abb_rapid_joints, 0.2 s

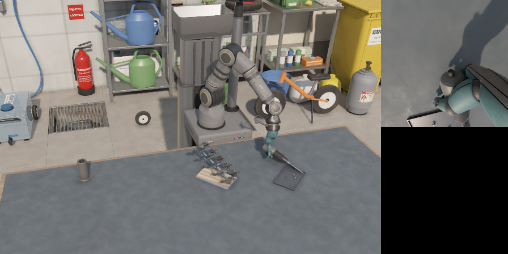R joints -21 15 19 125 -52 37 -74, 426 155 807, 84 -35 -43, -37 22 -90, 1, tips 13 29 103, 18 45 104, 3 42 103. Torso joints 430. Base. Camera 1742 -602 1843, -82 24 -52, 27 96 1
MoveAbsJ [-21.2,15.1,19.3,124.6,-51.9,36.6,-74.5], vmax, fine, tool0;
g_MoveTo 1.4;
Set_thumb [13.0,29.3,102.7];
Set_index [17.8,44.8,104.3];
Set_middle [3.2,41.9,102.9];
Set_torso [429.7];
Set_base [0.0,0.0,0.0];

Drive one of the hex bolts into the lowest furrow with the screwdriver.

MoveAbsJ [-21.2,15.5,19.4,124.0,-51.7,36.8,-74.7], vmax, fine, tool0;
g_MoveTo 0.0;
Set_thumb [13.8,32.2,102.1];
Set_index [17.4,41.7,103.3];
Set_middle [3.7,39.1,101.2];
Set_base [0.0,0.1,0.0];
